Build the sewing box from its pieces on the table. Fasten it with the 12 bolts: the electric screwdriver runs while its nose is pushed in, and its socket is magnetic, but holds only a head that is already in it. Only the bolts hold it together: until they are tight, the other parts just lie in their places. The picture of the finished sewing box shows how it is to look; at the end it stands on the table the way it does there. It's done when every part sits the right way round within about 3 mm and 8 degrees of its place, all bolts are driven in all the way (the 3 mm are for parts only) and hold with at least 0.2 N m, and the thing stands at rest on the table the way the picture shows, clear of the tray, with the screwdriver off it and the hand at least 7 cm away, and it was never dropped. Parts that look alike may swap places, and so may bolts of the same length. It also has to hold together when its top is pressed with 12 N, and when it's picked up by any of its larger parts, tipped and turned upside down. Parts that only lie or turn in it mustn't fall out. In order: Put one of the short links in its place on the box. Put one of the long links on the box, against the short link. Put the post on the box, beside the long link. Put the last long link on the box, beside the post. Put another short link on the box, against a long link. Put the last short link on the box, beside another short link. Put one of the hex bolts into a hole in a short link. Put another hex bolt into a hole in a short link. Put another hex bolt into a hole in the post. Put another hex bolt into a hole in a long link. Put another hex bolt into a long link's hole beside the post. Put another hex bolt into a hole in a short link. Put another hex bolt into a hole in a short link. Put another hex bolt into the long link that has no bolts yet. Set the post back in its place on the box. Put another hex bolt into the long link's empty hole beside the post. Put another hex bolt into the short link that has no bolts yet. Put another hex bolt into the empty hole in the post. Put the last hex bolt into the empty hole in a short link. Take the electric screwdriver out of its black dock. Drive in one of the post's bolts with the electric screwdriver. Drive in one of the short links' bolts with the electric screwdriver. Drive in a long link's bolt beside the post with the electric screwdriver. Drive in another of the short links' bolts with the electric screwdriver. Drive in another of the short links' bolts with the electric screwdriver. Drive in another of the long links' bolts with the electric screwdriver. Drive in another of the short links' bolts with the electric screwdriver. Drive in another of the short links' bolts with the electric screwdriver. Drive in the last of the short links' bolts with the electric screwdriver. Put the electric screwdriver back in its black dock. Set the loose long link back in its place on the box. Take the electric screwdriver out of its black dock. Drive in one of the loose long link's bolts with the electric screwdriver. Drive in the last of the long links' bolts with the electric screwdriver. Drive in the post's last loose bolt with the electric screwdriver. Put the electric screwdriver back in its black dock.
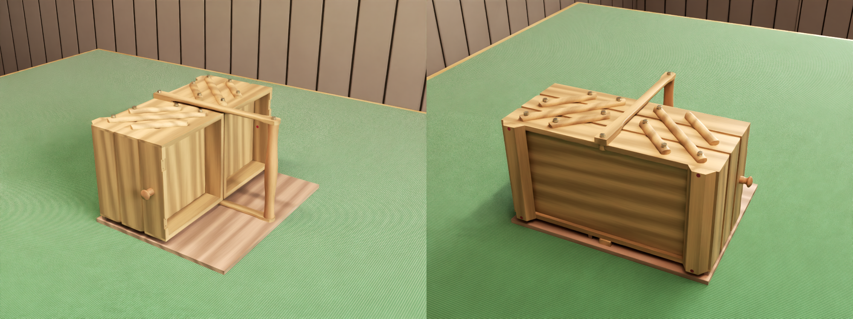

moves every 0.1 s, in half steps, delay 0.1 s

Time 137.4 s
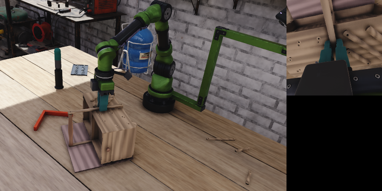C529 R477637462499600499459501591011e524551518

R500502500
R500502500
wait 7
R500500500500498500514
R500500500500500500510
hold
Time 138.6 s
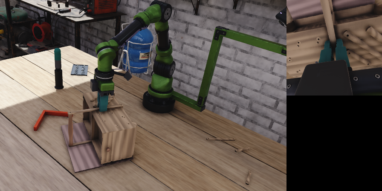C529 R477637462499600499458501591011e524551518

R500500500500500500500
hold
hold
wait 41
R500494500
R500478500
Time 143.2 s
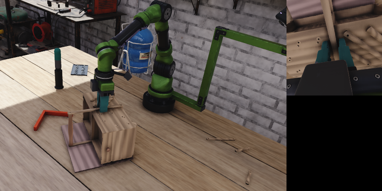C529 R477637462499600499458501591021e523551518

R508464498500494500511
R529460497500482500500
R547464496500472500500
R558468497500466500500
R560472498500464500500
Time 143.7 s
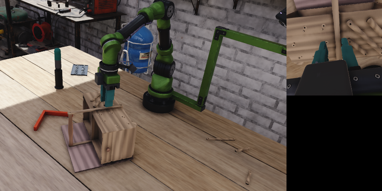C529 R482629462499600498448501586032e527549522

R562476497501464497500
R563478499502464499500
R561476500500464500500
R561476500500464500500
R560480498500462500500
